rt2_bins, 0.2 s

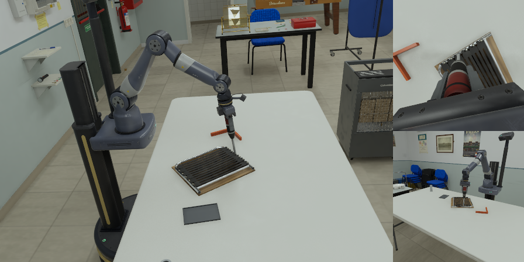R 592 -99 187, 11 3 -99, 34 -94 0, 37. Base. Camera 640 -1583 986, -12 87 -48, 99 9 -10

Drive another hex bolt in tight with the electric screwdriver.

0 128 128 127 128 128 128 254 128 128 128
